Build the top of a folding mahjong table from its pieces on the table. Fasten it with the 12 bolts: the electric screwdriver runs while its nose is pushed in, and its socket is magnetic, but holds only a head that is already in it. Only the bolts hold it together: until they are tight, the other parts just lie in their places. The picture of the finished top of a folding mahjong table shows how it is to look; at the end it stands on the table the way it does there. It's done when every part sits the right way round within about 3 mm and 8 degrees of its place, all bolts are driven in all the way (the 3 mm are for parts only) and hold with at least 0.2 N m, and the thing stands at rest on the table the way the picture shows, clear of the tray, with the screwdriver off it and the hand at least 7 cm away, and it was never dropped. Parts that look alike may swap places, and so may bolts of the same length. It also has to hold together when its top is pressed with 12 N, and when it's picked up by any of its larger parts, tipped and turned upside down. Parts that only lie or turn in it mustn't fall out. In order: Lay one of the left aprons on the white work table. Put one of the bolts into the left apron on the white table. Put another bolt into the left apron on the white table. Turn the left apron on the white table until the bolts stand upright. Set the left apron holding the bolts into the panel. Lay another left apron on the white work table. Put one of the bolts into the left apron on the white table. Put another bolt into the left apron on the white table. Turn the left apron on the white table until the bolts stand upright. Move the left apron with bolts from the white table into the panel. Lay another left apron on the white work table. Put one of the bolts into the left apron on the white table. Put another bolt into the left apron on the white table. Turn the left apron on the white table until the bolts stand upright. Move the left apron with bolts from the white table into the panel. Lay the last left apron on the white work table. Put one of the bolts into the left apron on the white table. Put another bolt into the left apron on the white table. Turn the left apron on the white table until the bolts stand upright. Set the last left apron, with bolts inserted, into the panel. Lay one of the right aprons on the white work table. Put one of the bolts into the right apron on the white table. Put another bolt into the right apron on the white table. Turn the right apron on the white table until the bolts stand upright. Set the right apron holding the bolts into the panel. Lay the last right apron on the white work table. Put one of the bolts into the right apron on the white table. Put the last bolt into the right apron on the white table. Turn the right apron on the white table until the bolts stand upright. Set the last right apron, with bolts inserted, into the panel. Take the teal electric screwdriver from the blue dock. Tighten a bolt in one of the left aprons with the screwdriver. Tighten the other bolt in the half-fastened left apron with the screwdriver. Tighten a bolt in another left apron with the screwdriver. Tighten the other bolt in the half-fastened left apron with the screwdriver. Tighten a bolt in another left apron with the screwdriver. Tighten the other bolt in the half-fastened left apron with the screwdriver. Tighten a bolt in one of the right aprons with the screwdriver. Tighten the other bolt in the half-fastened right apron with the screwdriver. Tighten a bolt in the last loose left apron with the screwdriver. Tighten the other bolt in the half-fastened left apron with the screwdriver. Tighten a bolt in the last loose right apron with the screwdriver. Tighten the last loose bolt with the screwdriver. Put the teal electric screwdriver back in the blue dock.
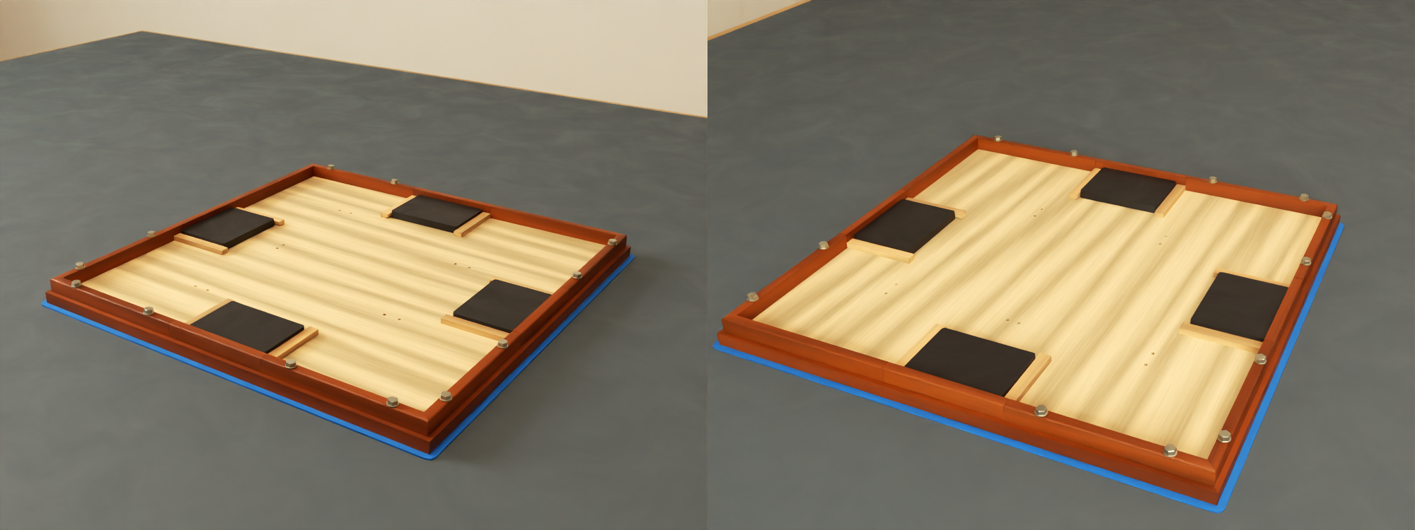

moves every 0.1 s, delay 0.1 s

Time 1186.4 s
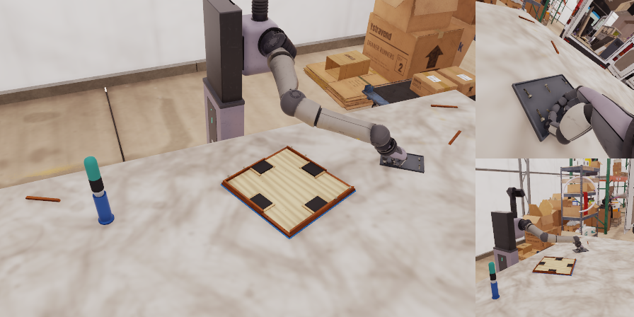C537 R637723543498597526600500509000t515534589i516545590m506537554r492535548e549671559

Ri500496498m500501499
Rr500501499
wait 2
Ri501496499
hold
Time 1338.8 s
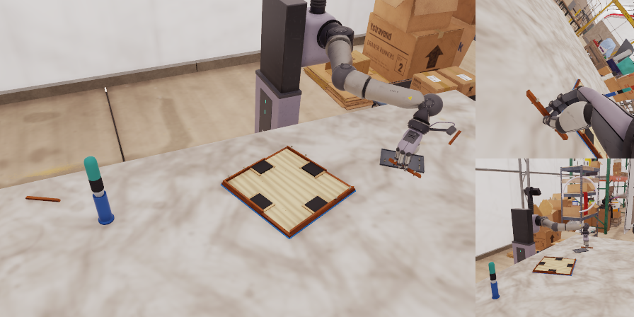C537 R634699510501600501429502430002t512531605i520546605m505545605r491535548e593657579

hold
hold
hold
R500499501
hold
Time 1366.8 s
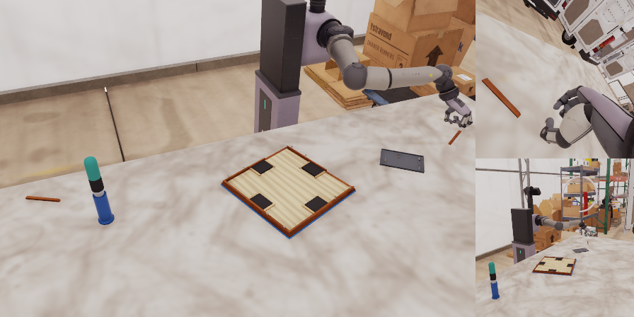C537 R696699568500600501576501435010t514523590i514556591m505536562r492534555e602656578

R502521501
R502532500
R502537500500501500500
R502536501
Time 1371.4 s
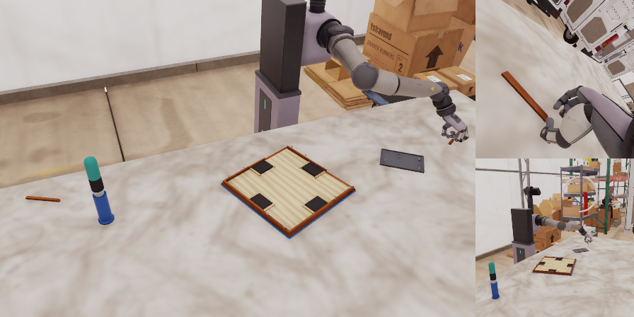C537 R704719577500600502576501435010t514523590i514556591m505536562r492534555e614656580

R515509520
R507509509
R501507503
R500504501
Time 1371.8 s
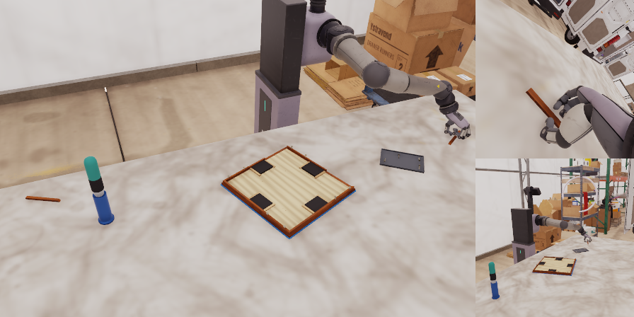C537 R709723583500600502576501435010t514523590i514556591m505536562r492534555e620655581

R500502500
hold
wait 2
Ri500501501
hold
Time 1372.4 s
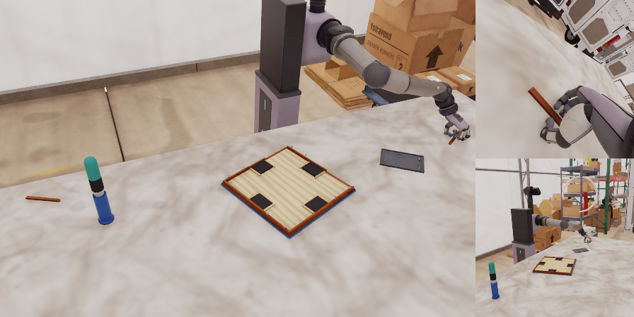C537 R709723583500600502576501435010t514523590i515555591m505536562r492534555e620655581

hold
R499501501
Ri499501502
R499502501500499500500t501504500i500497501
Rt500502499i500499500
Rt501504499i501496499m500500498r500500498
Rt501505498i501494498m500500497
Rr500500497
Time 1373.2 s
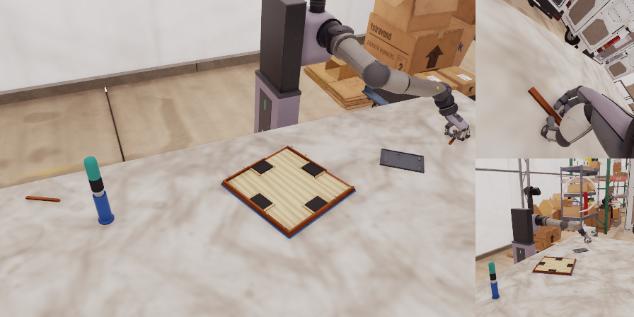C537 R709724583500600502577501436006t515526589i515554590m505536561r492534554e620655581

Rt500504499m500500497
R500501501i500497500m500500497r500500498
R500502501r500500498
Rt500503499i500496499m500500497r500500498
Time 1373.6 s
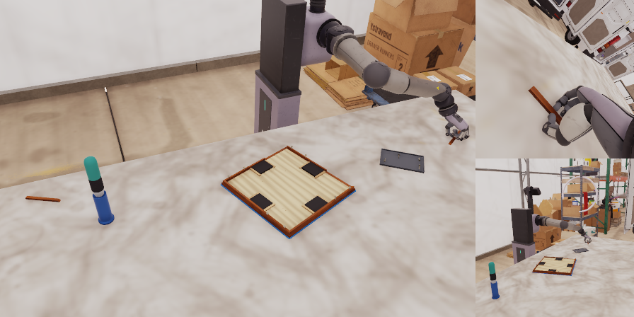C537 R709724583500600502577501436001t515530589i515550589m505536558r492534552e620655581

Ri500497500r500500498
R499503501t500501500i500498500m500500498r500500498
Ri500499501m500501499r500501499
Rm500501500
Rt500503499i500496500
Rt501504499i501496499m500500499r500501499
Ri501495499
hold
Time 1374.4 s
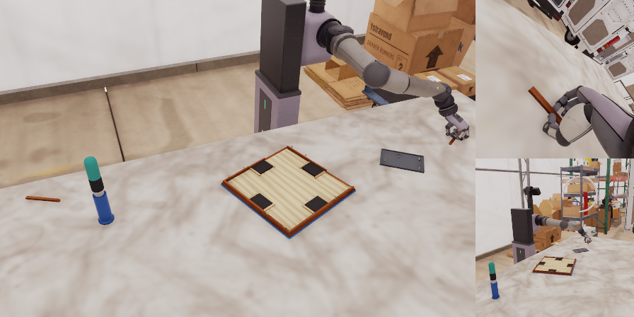C537 R709724583501600502576500436000t515530589i516550590m505537554r492535548e620655581

Rt500504498m500501499r500501499
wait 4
Re499506500
R499502502t500505498
R499500502
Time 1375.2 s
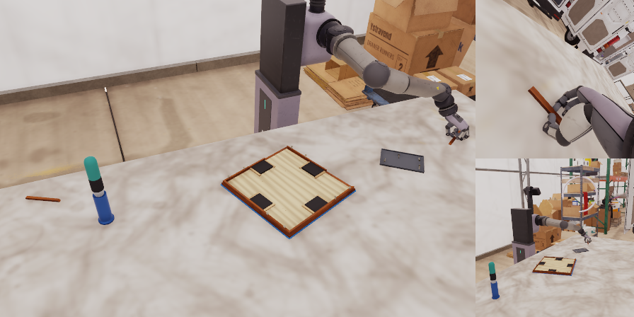C537 R709724583501600502576500436001t515530589i516550590m505538553r492536547e620656581

R499496502
R499491502
R500487501t501505498i501494498
R500486501
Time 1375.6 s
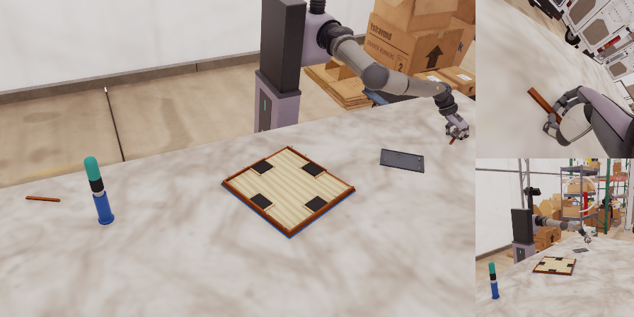C537 R709723583500600502577501436001t515531589i516550591m505538553r492536547e619657581

R500488500
R500492501
R500495501
hold
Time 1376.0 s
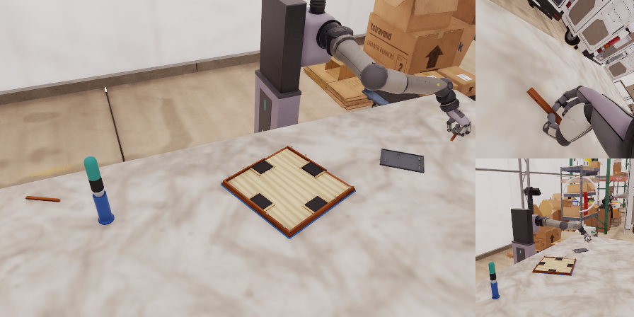C537 R709719583500600502577501436001t515530590i516549591m505538553r492536547e618657580

hold
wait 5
R500499502500501500500
R500497506500503500500
R502497515500507500500
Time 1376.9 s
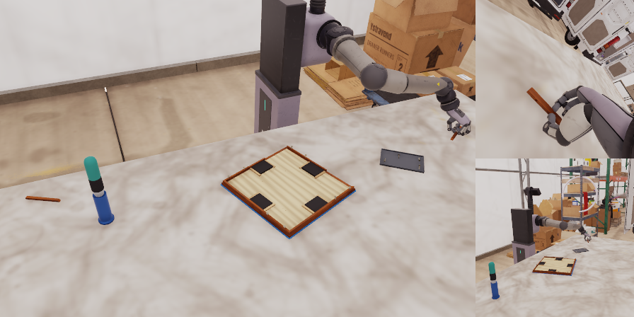C537 R709718583500600502576501435001t515530590i516549591m505538553r492536547e618657581

R504496527500513500500
R505498537499518500500
R507499544499521500500
R507500547499522500500
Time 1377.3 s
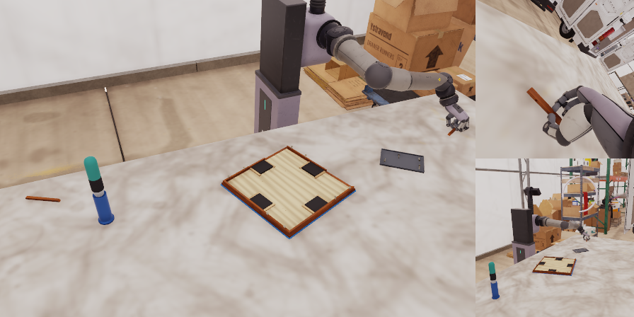C537 R709718591500600502567501426001t515530590i516549591m505538553r492536547e623656582

R507500547500522500500
R507499547500522500500
R507499546500522500500
R507499547500522500500
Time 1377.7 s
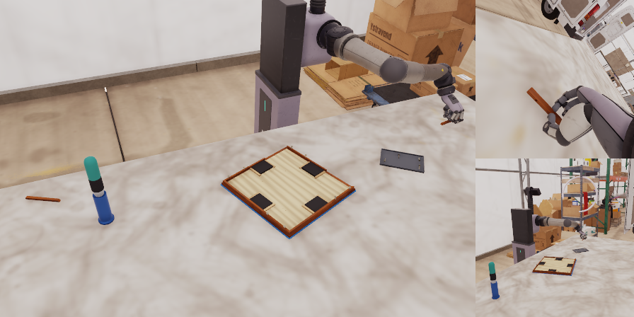C537 R711718607500600501546501411001t515530590i516549591m505538553r492536547e638654589

R506499547500523500500
R506499547500523500500
R507499547500522501500
R508500546500522500500e532504541
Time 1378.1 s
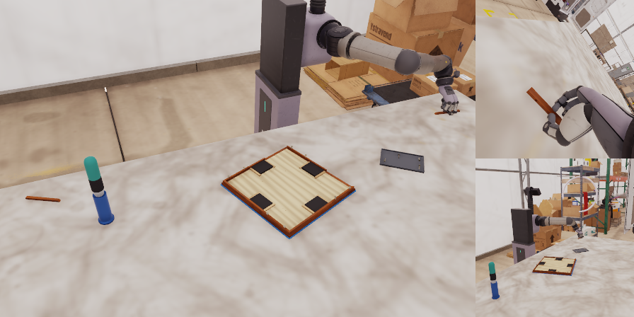C537 R714718625500600501516501401001t515530590i516549591m505538553r492536547e655651605

R508501545500521500500t501506498
R505504536500517500500
R503507523500510500500
R500510511500505500500
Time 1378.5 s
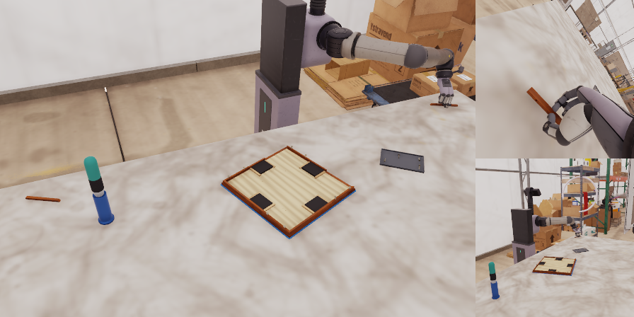C537 R716718638500600500495500400000t515531590i516549591m505538553r492536547e662653615

R500509503
R499507501
hold
R499501501
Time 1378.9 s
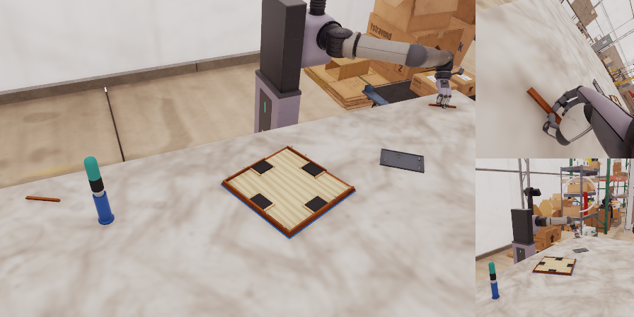C537 R716722640499600500490500400000t515531590i516549591m505538553r492536547e664654619

R499500500
Rt500503499i500497499
Rt500499500i500501500
Rt500498500i500502500
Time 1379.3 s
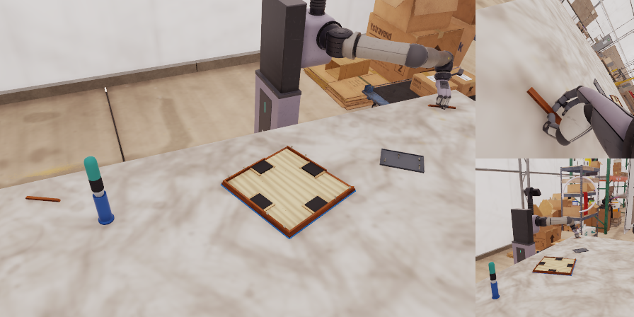C537 R716722640499600500491500400001t515531590i516549591m505538553r492536547e664654619

Rt500497500i500503500
Ri500502500m500500501r500500501
Ri499500500m500499504r500499504
Rt499495500i499504500m500498506r500499504
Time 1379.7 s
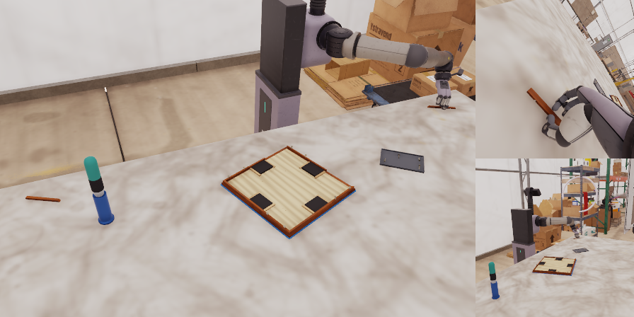C537 R716722640499600500491500400005t515528590i515552591m505538554r492536549e664654619

Rm500499506r500499505
Rm500500505r500499504
Rr500499504
Rm500500502
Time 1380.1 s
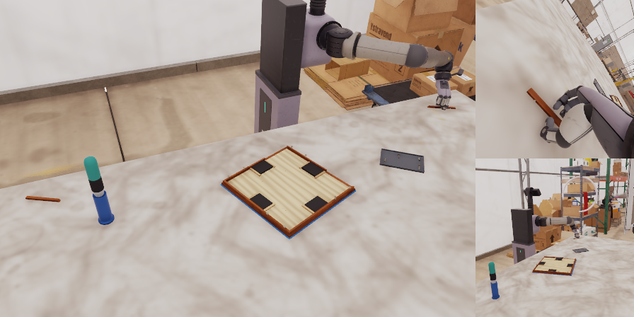C537 R716722640499600500491500400010t514523590i515556592m505537561r492535554e664654619

hold
Rm500500501
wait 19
R499497501
R498493501
R493489501
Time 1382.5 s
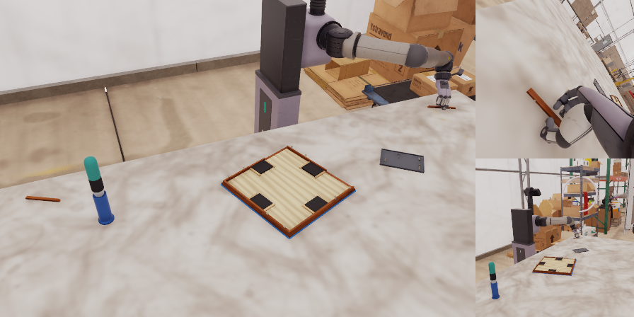C537 R716722641499600500491500400011t514523590i515556592m505537562r492534555e663654618

R486485502
R476485502500499500500
R467488503500498500500
R463493503
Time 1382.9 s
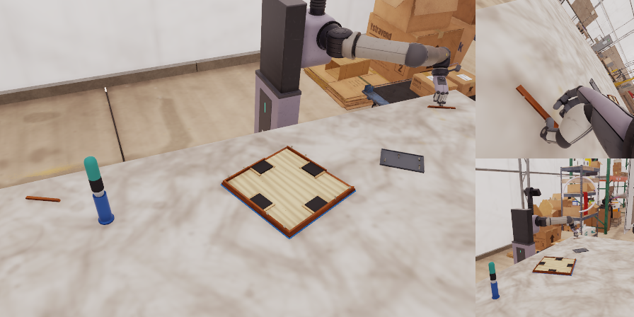C537 R709717641500600501492501400011t514523590i515556592m505537562r492534555e661652613

R465496503500498500500
R472498502
R480499502
R488499502
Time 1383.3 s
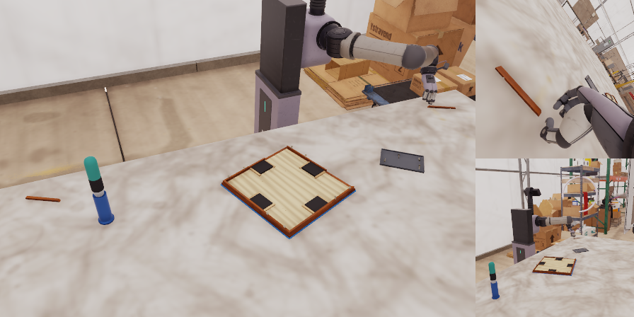C537 R699716641500600500494500400011t514523590i515556592m505537562r492534555e657651608

hold
R497499501
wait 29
R500500500
R505501500
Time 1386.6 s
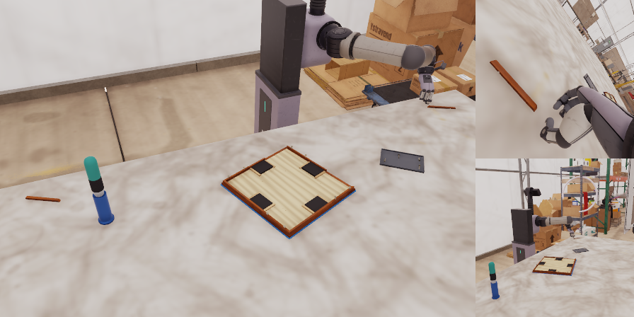C537 R698716642500600500494500400011t514523590i515556592m505537562r492534555e657651607

R511502500
R524504499e507504510
R535506497
R542508497
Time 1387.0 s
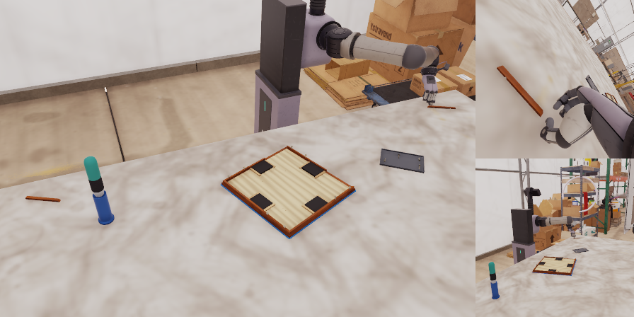C537 R703718641499600501493501400011t514523590i515556592m505537562r492534555e658651609

R542509497
R530510498
R515511499
R504509500
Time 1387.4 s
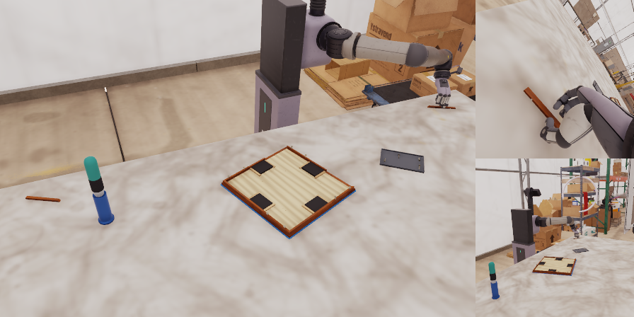C537 R716722640499600501493501400011t514523590i515556592m505537562r492534555e663653618

R500506500
hold
R500501501
R499500501
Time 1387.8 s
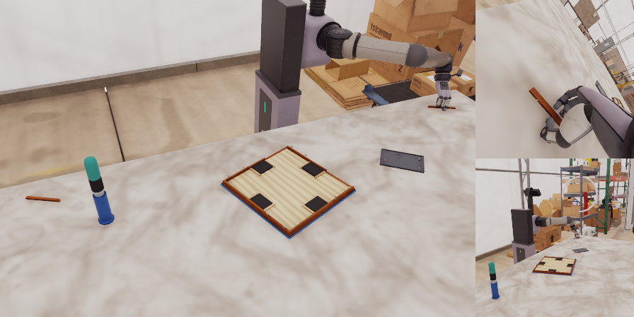C537 R717724640500600501493501400011t514523590i515556592m505537562r492534555e664654619

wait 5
R499500500
R499501500
R499502500
R499503501
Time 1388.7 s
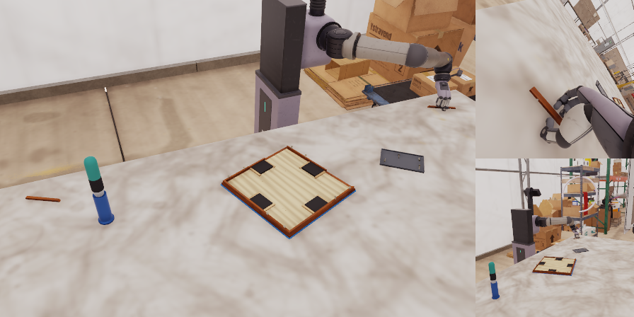C537 R716724640500600501493501400010t514523590i515555591m505537562r492534555e664654619

hold
Ri499501501
hold
Ri499501502
hold
Rt501499501
hold
Ri499501502
hold
Ri499502503
Rt500502500i500499501
Rt500503499i500498500
Rt500505498i500496498m500500497r500500498
R499502501t501506498i501494498
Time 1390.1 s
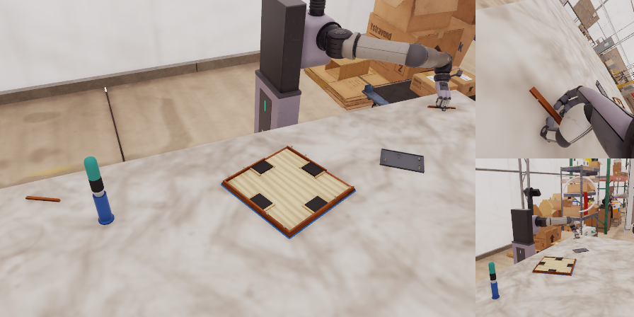C537 R716724640500600500493500400008t515525590i515554591m505537562r492534555e664654619

Rr500500497
R500501501m500500497
Rt500502499i500498500r500500498
R500502501t500502499i500498500m500500497r500500498
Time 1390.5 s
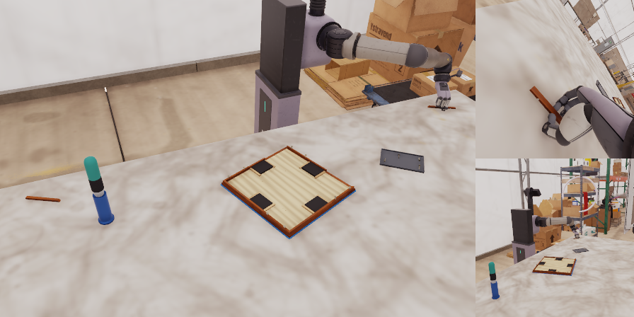C537 R716724640500600501493501400001t515530588i515550589m505537557r492534552e664654619

Rt500503499i500497500m500500497r500500498
Rt500503500r500500498
Ri500496500m500500498r500500498
Rt500503499m500501498r500500498
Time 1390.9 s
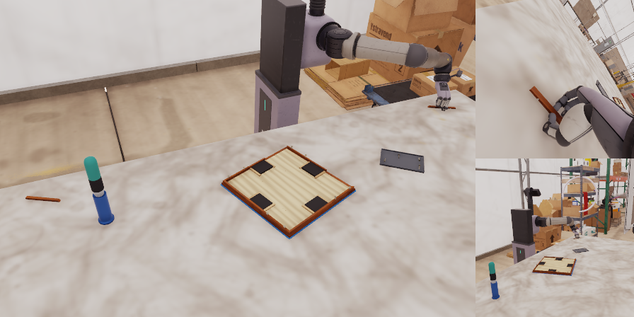C537 R716724640500600500493500400000t515530588i515550589m505537555r492534550e664654619

R499503501t500504499r500501498
hold
hold
Ri501496499r500501499
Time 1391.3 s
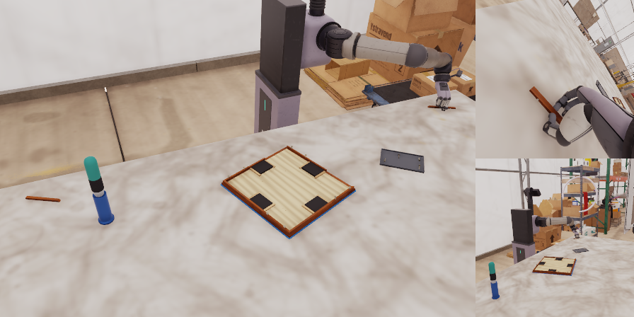C537 R716724640500600500493500400000t515531589i515549589m505538553r492535548e664654619

hold
hold
hold
R500502501
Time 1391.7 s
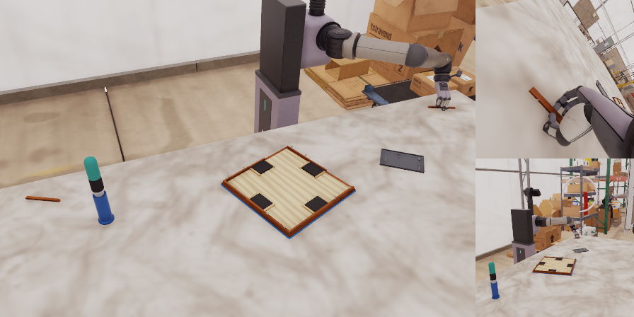C537 R716724640500600500493500400000t515531589i516549589m505538553r492536547e664654619

hold
R500501501
R500498501
R500494501
R500489501t501504499i500495499
R499486501
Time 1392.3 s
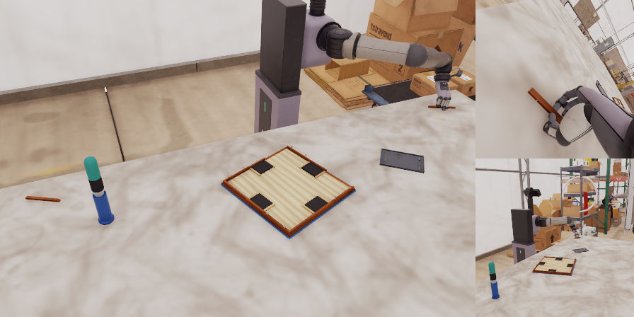C537 R717724640500600501493501400000t515531589i516549590m505538553r492536547e664654619

R499486501t501505498
R499490501t501506498i501495498
R499493501
hold
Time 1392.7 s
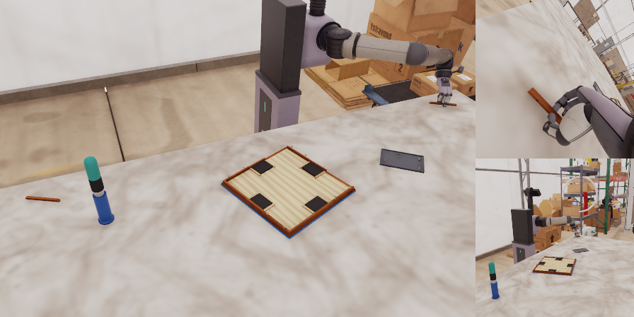C537 R717719640500600501493501400000t515531590i515549591m505538553r492536547e663652618

Ri501494497
hold
hold
hold
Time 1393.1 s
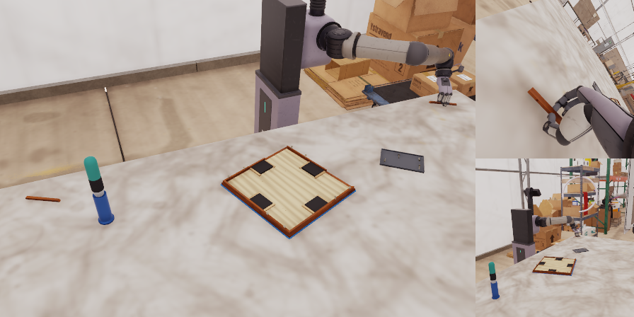C537 R716719640500600501493501400000t515531590i515549591m505538553r492536547e663652618

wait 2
R499498500
R499497500501501500500
R498497500501502500500
R498500501500503500500
R498504501
R498507501
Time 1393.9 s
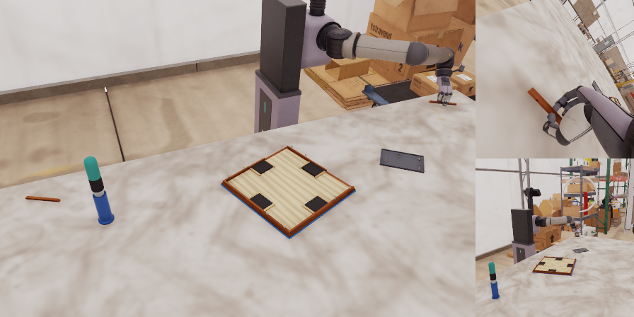C537 R716719640500600501492501400000t515531590i515549591m505538553r492536547e663652618

R499508500
R499506500
R499504500
R499502501
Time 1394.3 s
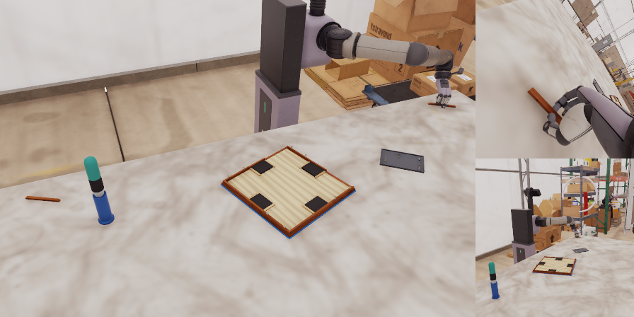C537 R716721640499600501491501400000t515531590i515549591m505538553r492536547e663653618

hold
R500500501
Rt500503499i500497499
Rt500501500i500499500
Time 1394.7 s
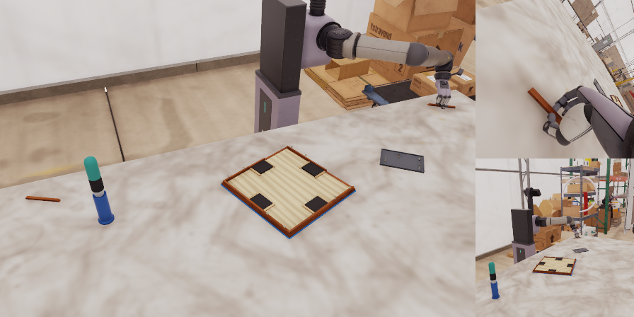C537 R716722640499600501491501400000t515531590i515549591m505538553r492536547e664653619

Rt500498500i500501500
Rt500497500i500502500
Ri500502499
hold
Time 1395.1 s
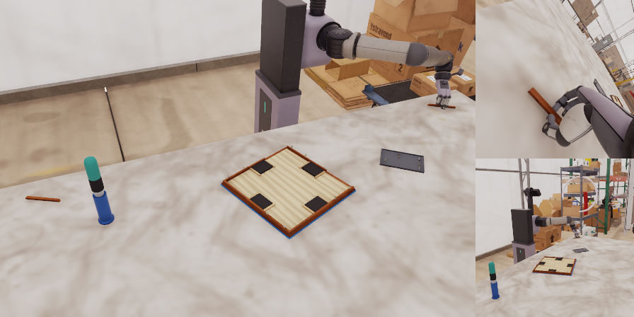C537 R716722640499600501491501400004t515528590i515551591m505538553r492536547e664653619

Ri500501500m500499503r500499502
Rt500499500m500499506r500498505
Rt499496500i499504501m500499506r500498505
Rm500500505r500499505
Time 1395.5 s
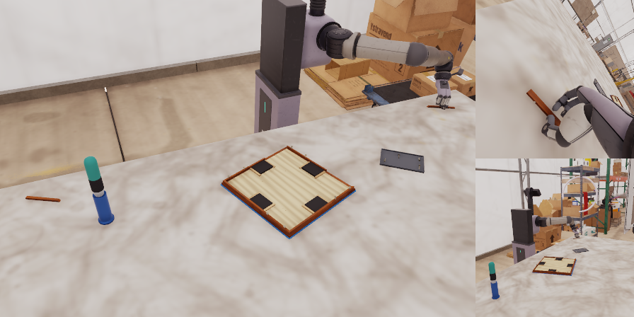C537 R716722640499600501491501400005t515527590i515553591m505536558r492534551e664653619

Rt500496500m500500504r500500504
hold
hold
hold
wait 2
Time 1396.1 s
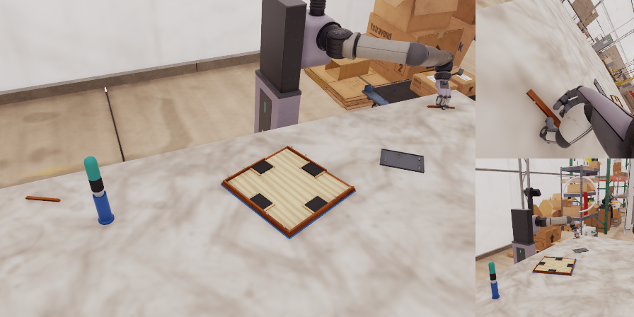C537 R716722640499600501491501400011t515523590i514556592m505536562r492534555e664653619

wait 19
R498497500
R497493500
R493489501
R486485502
R476486503500499500500
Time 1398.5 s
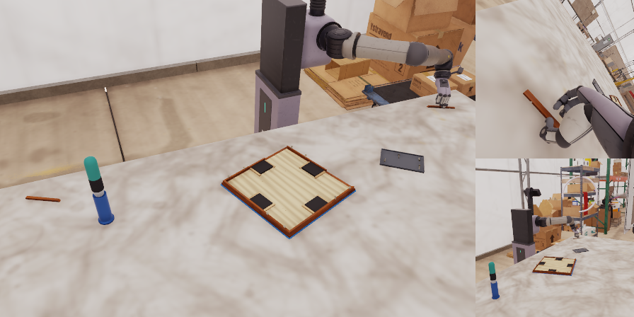C537 R715720641500600501491501400011t515523590i514556592m505536562r492534555e663652618

R466490504e487498478
R462494505500498500500
R465496505
R473497504
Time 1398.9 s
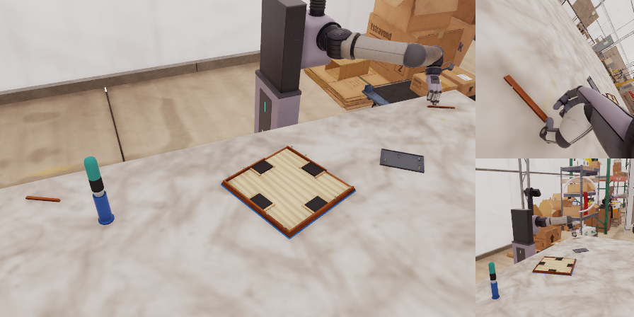C537 R704717641500600501493501400011t515523590i514556592m505536562r492534555e660651611

R481498502
R488499501
R494499501500499500500
hold
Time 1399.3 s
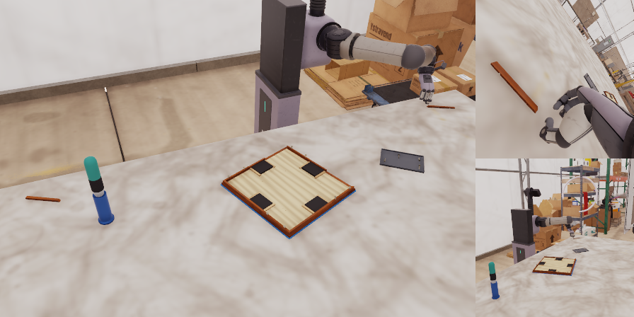C537 R697716642500600501493501400011t515523590i514556592m505536562r492534555e657651608

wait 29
R500500500
R505501500
R512502500
R525505499
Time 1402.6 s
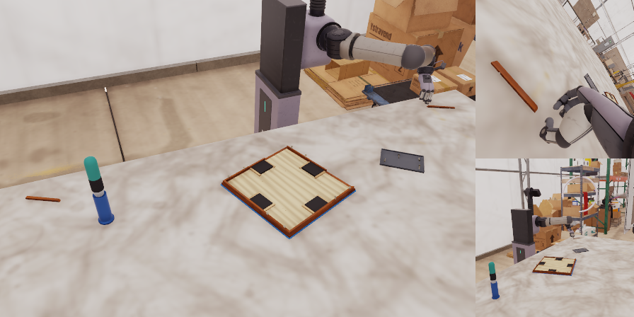C537 R698717642500600501494501400011t515523590i514556592m505536562r492534555e657651608

R536507498
R542509497500501500500
R540510497e514508524
R528510498
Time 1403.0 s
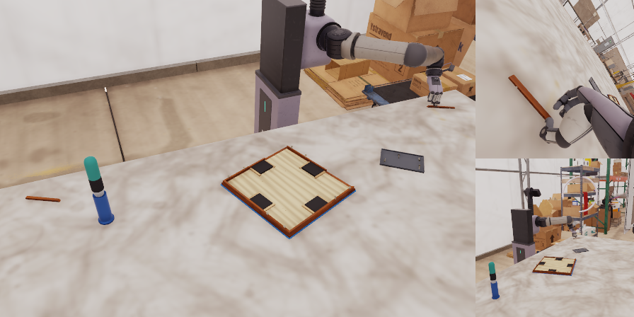C537 R711719641499600501493501400011t515523590i514556592m505536562r492534555e662651616

R514510499
R503507500
R499505501
R499503501
